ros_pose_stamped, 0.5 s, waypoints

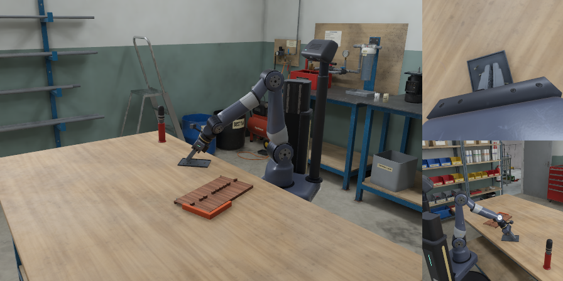R 324 -380 21, 19 -57 -80, -95 -31 0, 6. Base. Camera 1806 550 660, -84 -46 -30, -48 88 0
pose: {position: {x: 0.3236, y: -0.3803, z: 0.0211}, orientation: {x: 0.768, y: -0.558, z: 0.256, w: 0.183}}
gripper: {position: 0.0061}
base: {forward: 0.0000, left: 0.0000, turn_left: 0.000}

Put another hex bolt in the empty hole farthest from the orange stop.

pose: {position: {x: 0.3514, y: -0.3457, z: 0.0697}, orientation: {x: 0.726, y: -0.654, z: 0.175, w: 0.117}}
gripper: {position: 0.0040}
